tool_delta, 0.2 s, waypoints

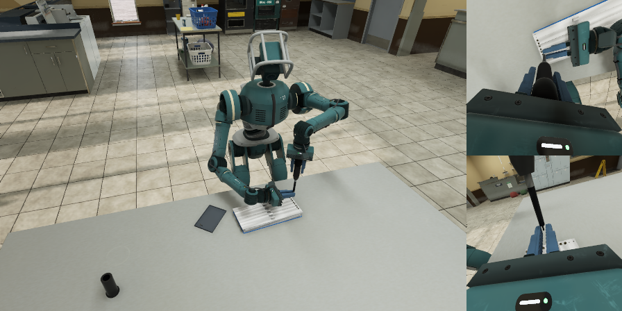R 280 902 982, 95 15 27, 27 0 -96, 8. L 289 762 987, 0 100 0, -97 0 24, 35. Base. Camera 999, 0 57 82, 100 0 0

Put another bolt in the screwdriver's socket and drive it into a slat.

R500500500500501501501 L501500492500500501465 B500500500
